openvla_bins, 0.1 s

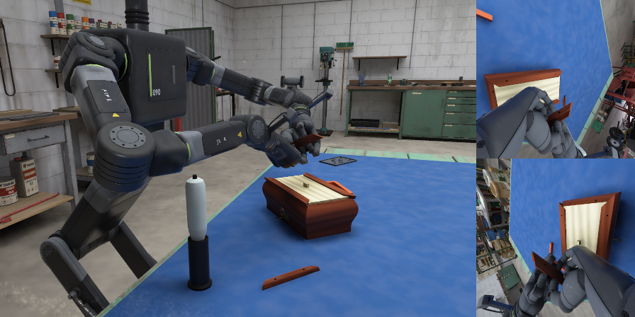R 168 -43 981, 45 -32 83, 48 87 8, 8, tips 18 31 106, 18 63 108, 6 45 63, -10 43 57, -22 41 52. L 178 -46 954, -36 23 -91, -45 -89 -5, 8, tips 18 -31 107, 18 -63 107, 6 -45 63, -10 -43 56, -22 -42 51. Base. Camera 401, -1 -97 -24

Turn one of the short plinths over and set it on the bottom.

128 128 128 128 128 128 10 128 128 128 128 128 128 128 128 128 128 128 128 128 128 128 128 128 128 128 128 128 28 128 129 128 128 127 128 128 128 128 128 128 128 128 128 128 128 128 128
